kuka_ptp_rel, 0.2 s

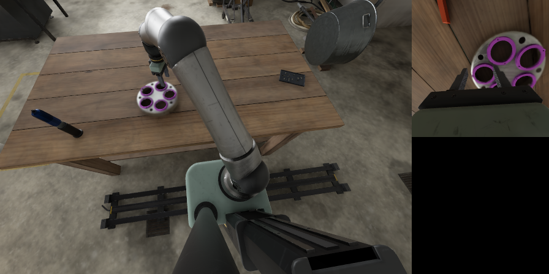R joints -33 44 -10 75 8 61 131, 595 283 83, 1 0 -100, -95 32 0, 59. Torso joints 404. Base. Camera -9 142 632, 40 -5 -91, -13 -99 0

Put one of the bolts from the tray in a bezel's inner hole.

PTP_REL {A1 2.47, A2 -3.04, A3 -1.14, A4 4.94, A5 0.65, A6 -1.65, A7 -0.83}
GRIP(42.1)
